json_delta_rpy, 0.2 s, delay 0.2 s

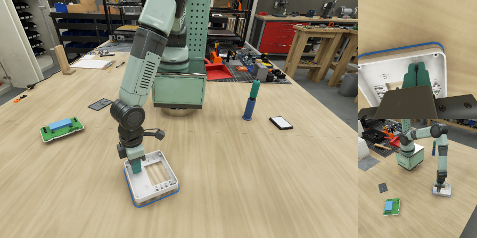R 468 -126 34, 0 0 -100, -88 -48 0, 6. Camera 887 24 534, -82 -2 -57, -4 100 2

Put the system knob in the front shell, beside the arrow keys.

{"arm": {"position": {"x": 0.1, "y": -0.3, "z": -2.0}, "grip": 0.05}}
